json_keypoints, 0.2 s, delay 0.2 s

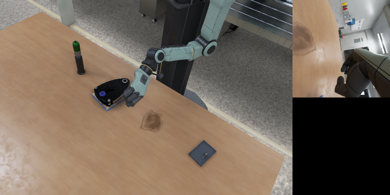R 170 -544 104, -16 -67 -72, 85 -46 24, 7, tips 22 38 129, 24 75 131, 8 52 89, -14 48 80. Base. Camera 795 -870 998, -52 37 -77, 50 86 7
{"arm": {"points": [189.4, -463.6, 190.4, 158.3, -538.1, 100.6, 181.0, -550.4, 106.9], "thumb": [22.0, 37.9, 129.0], "index": [23.7, 75.0, 130.9], "middle": [7.9, 52.2, 89.4], "ring": [-13.6, 48.1, 79.7]}, "base": [0.0, 0.0, 0.000]}

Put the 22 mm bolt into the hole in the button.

{"arm": {"points": [221.8, -461.0, 203.7, 204.8, -512.2, 95.7, 224.7, -527.7, 103.2], "thumb": [22.1, 37.7, 129.0], "index": [23.7, 75.1, 130.8], "middle": [7.8, 52.2, 89.6], "ring": [-13.6, 48.1, 79.0]}}
